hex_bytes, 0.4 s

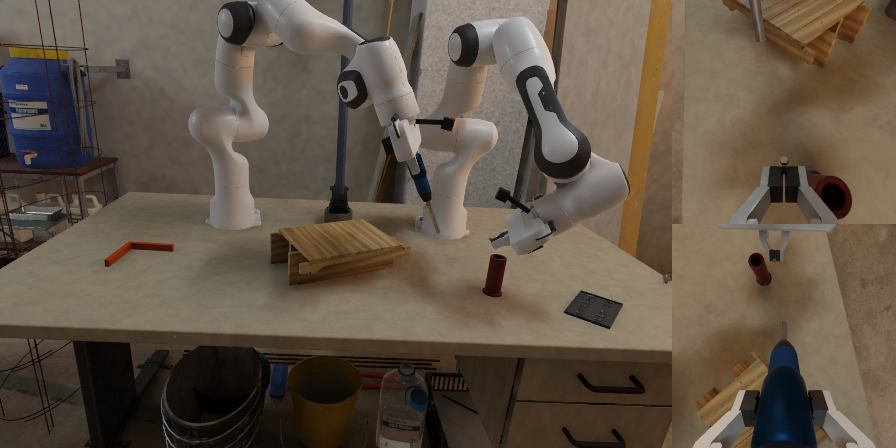R 189 196 970, 40 91 -7, -25 3 -97, 37. L 392 360 940, -74 63 23, 30 0 95, 2. Camera 515, 2 33 94, 100 -5 0

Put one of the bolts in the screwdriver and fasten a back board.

8017FF800800800800A9FA69738B908F7B1A766FFF
